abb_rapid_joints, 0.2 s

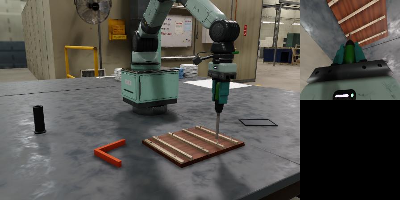R joints 13 50 17 81 -17 51 -69, 572 -52 188, 0 0 -100, -98 21 0, 29. Camera 1164 -663 371, -85 48 -22, 50 87 0
MoveAbsJ [12.6,50.3,17.1,80.9,-16.9,51.3,-68.7], vmax, fine, tool0;
g_MoveTo 29.2;

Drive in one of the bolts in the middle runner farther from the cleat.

MoveAbsJ [12.3,50.5,17.2,81.2,-16.8,50.9,-68.4], vmax, fine, tool0;
g_MoveTo 0.3;
